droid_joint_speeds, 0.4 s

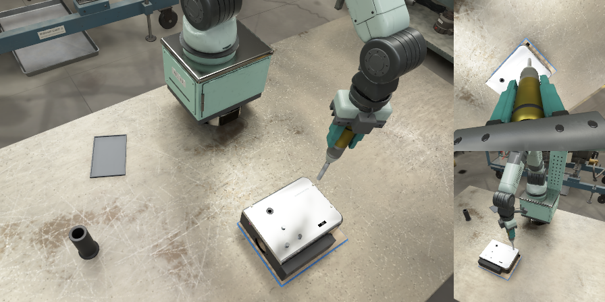R joints -9 26 -7 104 5 53 35, 457 2 292, -3 2 -100, 59 81 0, 34. Camera 662 -489 829, -46 40 -80, 57 82 8

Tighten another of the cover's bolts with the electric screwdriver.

[0.22, 0.30, 0.07, -0.48, 0.19, 0.57, -0.22, 0.75]
